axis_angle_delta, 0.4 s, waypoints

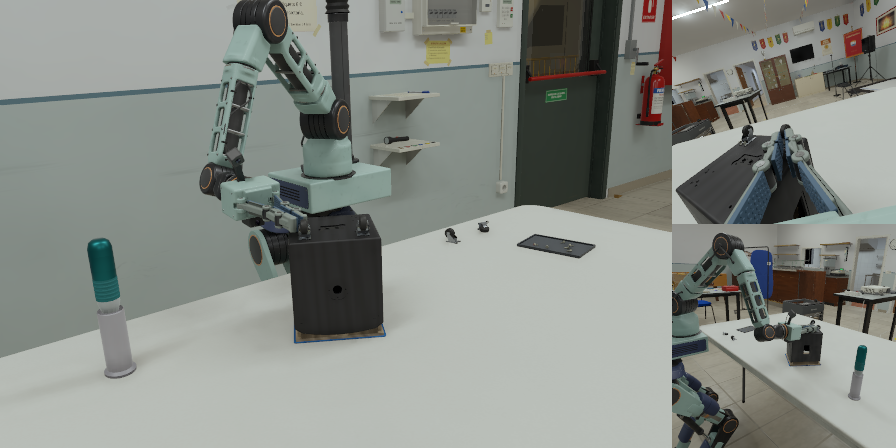R 499 -394 955, 100 0 -9, 0 -100 0, 6. Base. Camera 1296 -863 1216, -79 55 -28, 58 81 -5

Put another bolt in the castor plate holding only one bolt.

position: -0.1 0.1 -0.1; rotation: -0.05 0.96 0.27 0.3; gripper: 0.5
base: 0.0 0.0 0.0
